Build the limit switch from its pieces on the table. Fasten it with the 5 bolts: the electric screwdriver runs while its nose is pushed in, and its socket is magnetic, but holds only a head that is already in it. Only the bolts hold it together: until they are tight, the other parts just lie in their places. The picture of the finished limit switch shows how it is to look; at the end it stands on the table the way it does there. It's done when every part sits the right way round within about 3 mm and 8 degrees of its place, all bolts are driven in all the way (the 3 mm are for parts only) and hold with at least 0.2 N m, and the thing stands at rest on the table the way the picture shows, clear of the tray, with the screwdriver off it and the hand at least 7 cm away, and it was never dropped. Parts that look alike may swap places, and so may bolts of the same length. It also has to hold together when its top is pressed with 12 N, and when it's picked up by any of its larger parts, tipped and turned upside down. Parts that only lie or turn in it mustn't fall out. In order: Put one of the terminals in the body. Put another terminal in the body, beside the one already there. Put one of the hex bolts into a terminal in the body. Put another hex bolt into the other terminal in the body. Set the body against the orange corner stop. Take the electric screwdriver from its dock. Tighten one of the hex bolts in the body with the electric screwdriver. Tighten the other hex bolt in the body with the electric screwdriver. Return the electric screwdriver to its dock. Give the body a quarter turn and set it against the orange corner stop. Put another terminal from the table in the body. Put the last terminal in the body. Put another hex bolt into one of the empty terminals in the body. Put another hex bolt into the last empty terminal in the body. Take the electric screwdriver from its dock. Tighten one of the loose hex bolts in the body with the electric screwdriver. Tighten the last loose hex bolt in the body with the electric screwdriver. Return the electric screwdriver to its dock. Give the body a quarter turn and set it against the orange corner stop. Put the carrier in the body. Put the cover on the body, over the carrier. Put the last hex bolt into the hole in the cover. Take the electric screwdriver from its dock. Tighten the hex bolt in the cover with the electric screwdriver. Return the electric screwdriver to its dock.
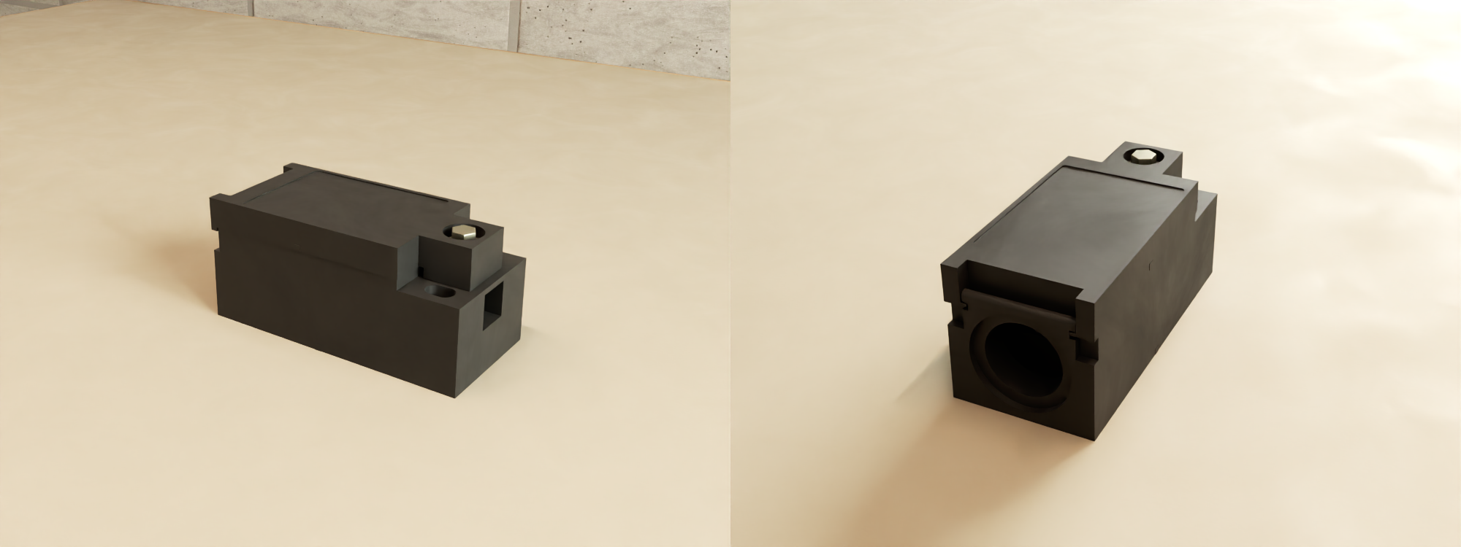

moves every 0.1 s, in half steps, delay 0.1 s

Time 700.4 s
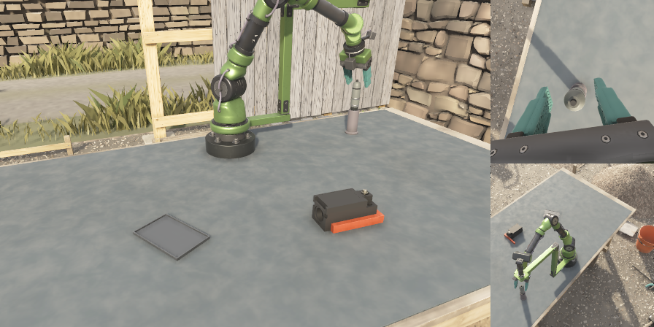C525 R600580580529590533574501432060e519502526

R499526498
hold
hold
hold
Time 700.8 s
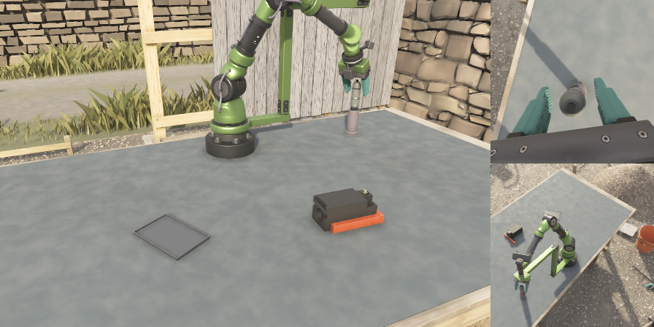C525 R600586580530590532573500432060e521503526

hold
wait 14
R503500500
R503500500500500500460
R501500502500500500460
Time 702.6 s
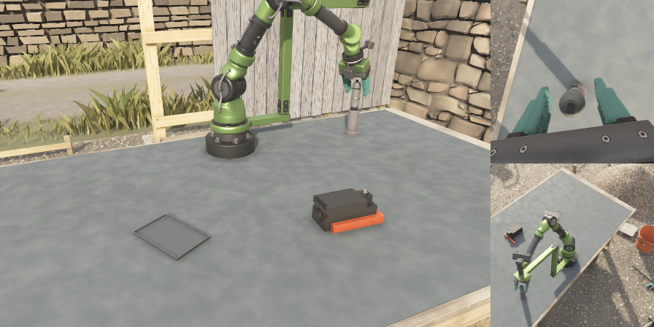C525 R600586580530590532574500432060e521503526

R500500500500500500460
hold
R500500500500500500460
R500500500500500500465
